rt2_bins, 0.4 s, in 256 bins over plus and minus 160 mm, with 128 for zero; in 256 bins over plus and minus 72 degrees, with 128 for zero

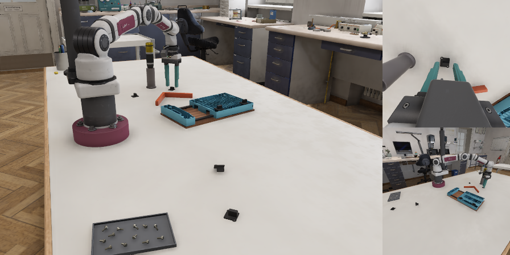R 381 418 788, 0 -1 -100, 68 -73 0, 35. Camera -106 -1009 1186, 35 86 -38, 93 -38 0

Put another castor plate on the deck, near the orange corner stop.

0 127 128 122 128 128 128 153
